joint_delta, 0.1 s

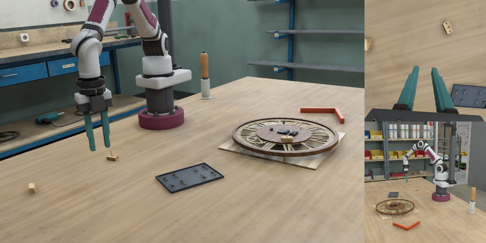R joints 64 42 87 -18 61 -60, 194 -407 96, -3 2 -100, 34 94 1, 26. Camera 939 -892 428, -65 69 -31, 74 67 -6

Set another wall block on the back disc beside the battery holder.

R550560412488528463495
